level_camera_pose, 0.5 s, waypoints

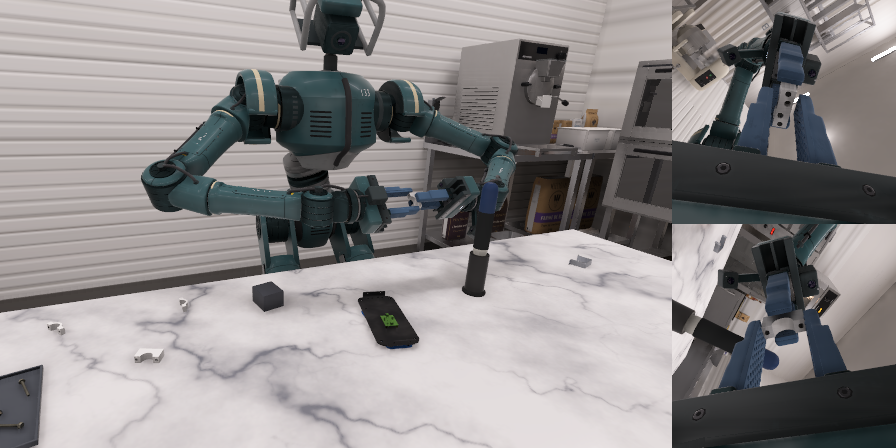R 163 197 786, 92 0 40, -28 -70 65, 34. L 184 197 795, -92 0 -40, 28 -71 -65, 20. Base. Camera 373, 1 31 95, 100 -4 0
R541549447592500540472430565034 L546549449408500460528429435020 B500500500

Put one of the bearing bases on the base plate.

R541549447592500540472429565000 L549550450408500460528429435025
